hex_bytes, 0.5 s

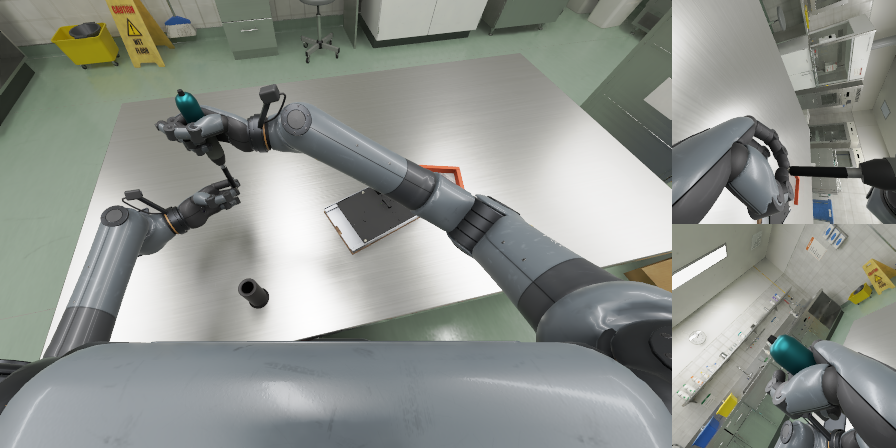R -276 290 316, -74 -1 -67, -67 -1 74, 0, tips 38 59 105, 24 38 69, 6 37 69, -13 33 63. L -225 465 361, 96 -27 6, -8 -47 -88, 0, tips 18 -40 107, 24 -52 108, 6 -44 65, -13 -42 58. Base. Head 0 60. Camera 611, 0 87 50, 100 0 0

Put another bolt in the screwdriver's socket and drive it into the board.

800800800800800800FFF8008008008008008008008008008008008008098028178507627FAFFB800800800800800800800800800800800800800800800800800
